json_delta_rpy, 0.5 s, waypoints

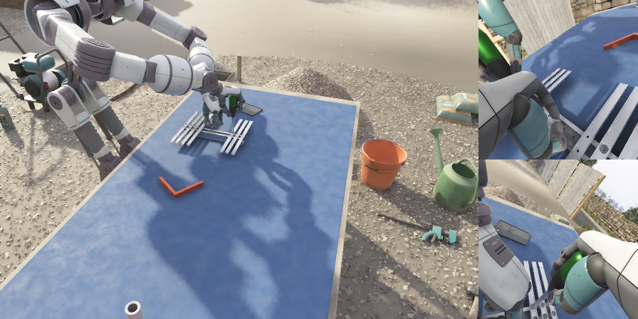R 758 -18 154, 12 15 -98, 56 81 19, 21, tips 21 36 153, 35 77 154, 9 77 154. L 654 -25 45, 1 -21 -98, -87 48 -11, 0, tips 24 -44 133, 27 -72 135, 9 -54 93. Base. Camera 1231 -1426 968, -24 77 -59, 95 31 2

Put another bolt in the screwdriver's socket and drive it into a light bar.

{"right": {"position": {"x": -0.1, "y": 0.1, "z": -6.5}, "rotation": {"roll": 0.0, "pitch": 0.1, "yaw": 0.0}, "grip": 0.05, "thumb": {"thumb_x": 6.0, "thumb_y": 30.0, "thumb_z": -10.0}, "index": {"index_x": -3.6, "index_y": -18.5, "index_z": -6.9}, "middle": {"middle_x": -0.2, "middle_y": -9.0, "middle_z": -3.5}}, "left": {"position": {"x": 0.7, "y": 0.1, "z": 0.1}, "index": {"index_x": 0.7, "index_y": -0.3, "index_z": 0.2}, "middle": {"middle_x": 0.0, "middle_y": 0.0, "middle_z": 0.1}}}
